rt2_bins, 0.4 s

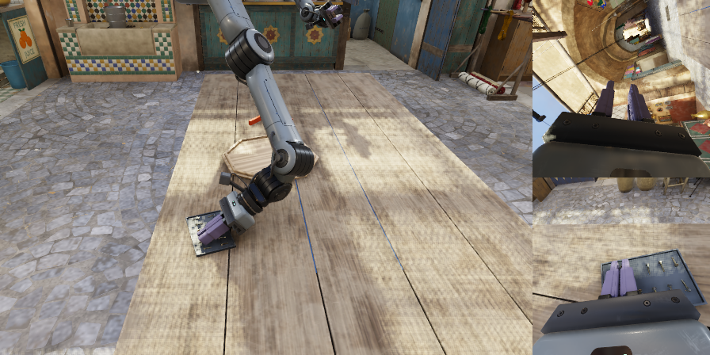R 149 -690 23, -74 -38 -56, -46 89 1, 6. L 426 166 411, 20 -96 21, 61 -4 -79, 27. Base. Camera 389 -1292 595, -13 83 -54, 99 16 1

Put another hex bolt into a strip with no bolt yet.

0 130 128 143 127 128 128 255 128 128 128 128 128 128 183 128 128 128
